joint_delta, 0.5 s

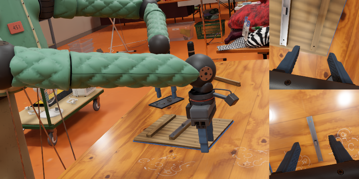R joints 80 40 -94 77 -96 77 37, 918 -282 148, 0 0 -100, 3 -100 0, 60. L joints 72 51 -93 118 70 -81 -30, 639 195 124, 0 2 -100, -98 17 0, 60. Torso joints 764. Camera 1191 -1274 635, -41 87 -29, 91 38 -15

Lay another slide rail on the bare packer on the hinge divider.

R454518475552460448543462 L499500499499499502499500 T502
